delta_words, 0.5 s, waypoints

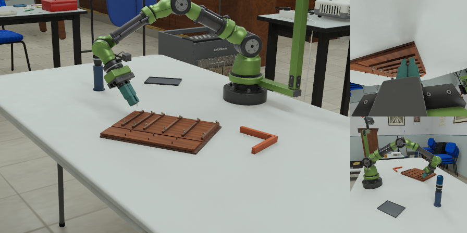R -135 542 1690, 52 79 -32, 53 0 85, 6. Camera 598, 1 33 94, 100 -2 0

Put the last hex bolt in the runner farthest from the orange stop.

R right 5 down 6 near 3 tipaway 0 close 6
